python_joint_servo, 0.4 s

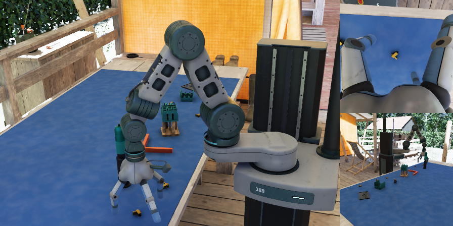R joints 69 -15 18 137 0 25 -17, 276 -375 55, 0 0 -100, 80 -60 0, 137, tips 0 -77 157, 124 0 138, 0 79 158, -124 0 138. Torso joints 569. Base. Camera 1221 155 823, -84 -37 -40, -39 92 -3
arm.servo_j([1.201, -0.254, 0.307, 2.389, 0.001, 0.444, -0.302])
arm.gripper.move(0.137)
arm.move_thumb(0.000, -0.077, 0.157)
arm.move_index(0.124, 0.000, 0.138)
arm.move_middle(0.000, 0.079, 0.158)
arm.move_ring(-0.124, 0.000, 0.138)
torso.move(0.569)
base.move(0.000, 0.000, 0.000)

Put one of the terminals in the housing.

arm.servo_j([1.201, -0.248, 0.389, 2.384, 0.001, 0.365, -0.307])
arm.gripper.move(0.103)
arm.move_thumb(0.000, -0.058, 0.158)
arm.move_index(0.125, 0.000, 0.138)
arm.move_middle(0.000, 0.061, 0.158)
